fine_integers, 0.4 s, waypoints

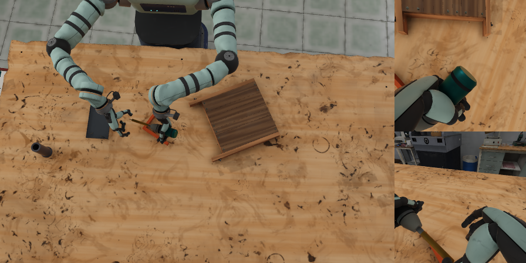R 681 -98 160, -15 65 -75, 96 -8 -27, 40, tips 13 3 97, 12 76 98, 5 36 62. L 743 26 151, 89 -25 -37, 30 -27 91, 0, tips 12 -45 98, 18 -39 102, 4 -30 97. Base. Camera 1037 172 1466, -25 -1 -97, -4 100 1
68119,-9795,15992,-18894,-15731,-4147,4027,1304,334,9749,1245,7597,9833,517,3646,6202,74285,2650,15063,17657,10972,9488,0,1221,-4494,9836,1838,-3929,10175,405,-3033,9736,0,0,0

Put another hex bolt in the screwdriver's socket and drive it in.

68235,-9356,15415,-18889,-15759,-4173,4885,1405,-366,10449,1242,8109,10559,516,3647,6213,74276,2657,15070,17711,10935,9551,0,1912,-5493,9339,1608,-2881,9617,361,-2803,9590,62,-54,-2
